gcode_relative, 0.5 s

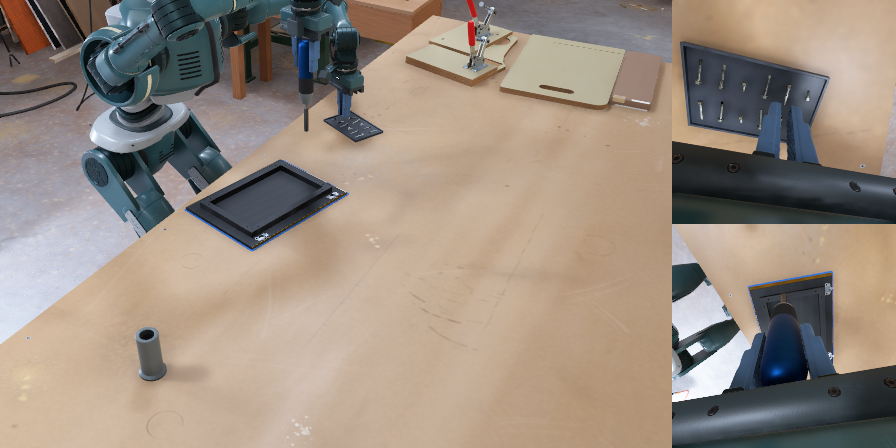R 420 -9 297, 0 -1 -100, 99 -17 0, 35. L 366 287 35, 0 0 -100, -91 42 0, 8. Base. Camera 1247 -1395 991, -39 72 -58, 88 48 2

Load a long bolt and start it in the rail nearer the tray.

T1 G91 G1 X0.0 Y0.0 Z0.0 A0.0 B0.0 C0.0 S0.0
T2 G91 G1 X-3.2 Y-7.5 Z-12.4 A0.1 B0.1 C-0.5 S9.2
